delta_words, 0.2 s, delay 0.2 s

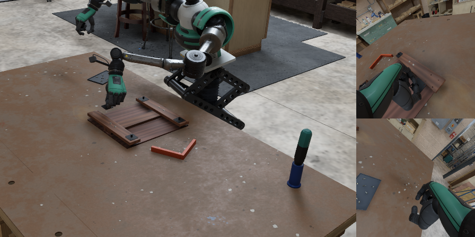R -428 781 2341, 0 100 0, -75 0 -66, 8, tips 17 31 107, 18 64 108, 6 43 74, -10 40 66, -21 39 59. L -243 901 1778, -22 97 -6, -31 -1 95, 0, tips 18 -36 106, 19 -54 108, 7 -44 67, -10 -42 59, -21 -40 54. Base. Camera 1714, 2 47 88, 100 -5 0

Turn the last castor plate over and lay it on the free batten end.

R right 0 close 1t500500500i500500500m500500500r500500500l500500500 L left 9 down 1 near 5 tipaway 0 open 1t500496499i500503498m500500500r500501500l500500501 B500500500
